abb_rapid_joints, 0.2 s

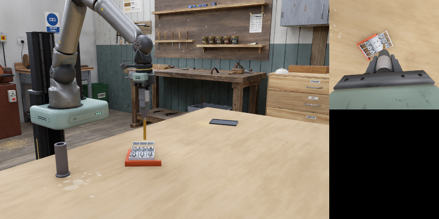R joints 7 23 15 109 -7 48 -7, 515 48 207, 1 1 -100, -31 95 1, 36. Torso joints 513. Base. Camera 1275 -797 430, -60 77 -22, 79 62 0
MoveAbsJ [6.6,22.9,14.7,109.2,-6.7,47.9,-6.8], vmax, fine, tool0;
g_MoveTo 36.4;
Set_torso [513.2];
Set_base [0.0,0.0,0.0];

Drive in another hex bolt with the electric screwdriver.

MoveAbsJ [6.7,22.8,14.8,109.3,-6.7,47.9,-7.1], vmax, fine, tool0;
g_MoveTo 0.4;
Set_base [0.0,-0.1,0.0];
